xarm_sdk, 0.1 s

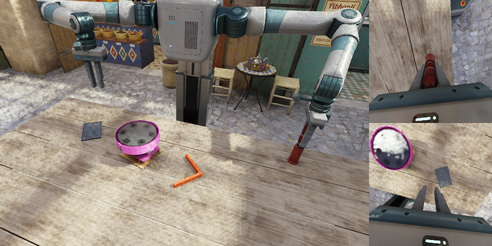R 451 -294 279, 0 0 -100, 17 -98 0, 27. L 334 624 121, -1 0 -100, -100 0 1, 30. Base. Camera 1132 358 698, -76 -26 -59, -33 94 2
right.set_servo_cartesian([450.6, -294.3, 278.9, 179.9, -0.1, 10.0])
right.set_gripper_position(178)
left.set_servo_cartesian([333.6, 624.1, 121.1, 179.4, -0.1, -90.0])
left.set_gripper_position(200)
base.move(0.0, 0.0, 0.0)

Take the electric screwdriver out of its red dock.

right.set_servo_cartesian([450.8, -294.1, 278.8, 179.9, -0.1, 10.0])
left.set_servo_cartesian([333.8, 623.8, 125.7, 179.6, -0.2, -90.0])
left.set_gripper_position(130)
